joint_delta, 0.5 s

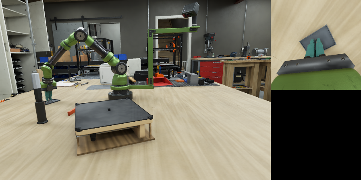R joints 58 42 -29 97 -3 40 -141, 42 -492 30, -21 -22 -95, -73 68 0, 9. Camera 1141 149 301, -98 -4 -20, -3 100 -3

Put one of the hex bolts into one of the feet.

R492525468482552506456501
